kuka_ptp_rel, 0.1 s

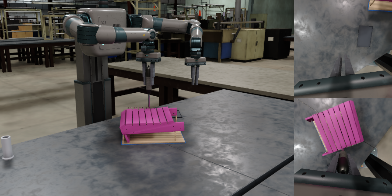R joints 85 24 -92 111 83 -88 -26, 530 -47 247, 0 0 -100, -92 -38 -1, 30. L joints 82 65 -100 116 79 -76 23, 505 379 180, 0 0 -100, -48 -88 0, 12. Torso joints 806. Base. Camera 1765 -1172 582, -72 65 -24, 67 74 -1

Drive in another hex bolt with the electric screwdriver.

R: PTP_REL {A1 -0.03, A2 -0.02, A3 -0.02, A4 -0.06, A5 -0.03, A6 0.02, A7 -0.04}
R: GRIP(0.3)
